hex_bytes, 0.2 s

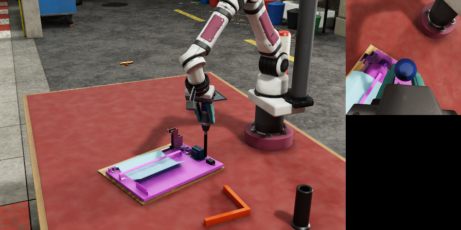R 95 537 1252, 19 88 43, 91 0 -41, 30. Camera 1456, -1 38 92, 100 2 0

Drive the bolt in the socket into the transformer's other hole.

8027FA7FF800800800FFF
